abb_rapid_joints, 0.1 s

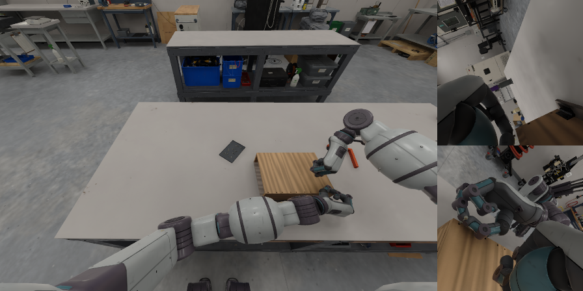R joints 41 62 -25 97 106 -105 -140, 517 -412 132, 16 38 -91, -91 41 1, 0, tips 47 77 128, 30 53 81, 7 50 80. L joints 45 -4 -78 93 4 -26 -62, 433 -505 102, 79 -56 -24, 59 81 3, 0, tips 25 -51 132, 28 -67 134, 9 -54 85. Torso joints 503. Base. Head 0 50. Camera 177 0 707, 64 0 -77, 0 -100 0
T_ROB_R: MoveAbsJ [40.9,62.5,-25.2,97.2,106.3,-104.9,-139.9], vmax, fine, tool0;
T_ROB_R: g_MoveTo 0.0;
T_ROB_R: Set_thumb [46.9,76.9,128.0];
T_ROB_R: Set_index [30.2,53.0,81.2];
T_ROB_R: Set_middle [7.2,49.9,80.1];
T_ROB_L: MoveAbsJ [44.8,-4.1,-78.2,93.4,3.6,-25.7,-62.4], vmax, fine, tool0;
T_ROB_L: g_MoveTo 0.0;
T_ROB_L: Set_thumb [24.9,-50.7,131.9];
T_ROB_L: Set_index [27.7,-67.2,134.3];
T_ROB_L: Set_middle [9.0,-54.1,85.2];
Set_torso [503.0];
Set_base [0.0,0.0,0.0];
Set_head [0.0,50.1];

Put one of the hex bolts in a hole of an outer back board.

T_ROB_R: Set_thumb [46.6,79.5,126.4];
T_ROB_R: Set_index [30.1,52.4,80.9];
T_ROB_R: Set_middle [7.2,49.8,80.5];
T_ROB_L: MoveAbsJ [45.7,-3.9,-79.1,93.2,2.4,-25.4,-60.1], vmax, fine, tool0;
T_ROB_L: Set_thumb [24.9,-50.8,131.5];
T_ROB_L: Set_index [27.5,-67.2,133.9];
T_ROB_L: Set_middle [9.0,-54.0,85.2];
